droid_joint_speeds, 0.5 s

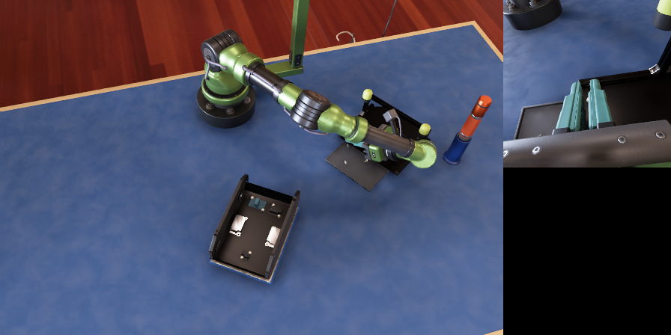R joints -23 81 53 59 -86 154 -25, 216 303 29, -76 -48 -44, -53 85 0, 11. Camera 962 -178 1086, -55 15 -82, 26 97 0

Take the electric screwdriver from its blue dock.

[0.01, -0.10, -0.02, 0.04, 0.02, 0.07, -0.05, 0.79]
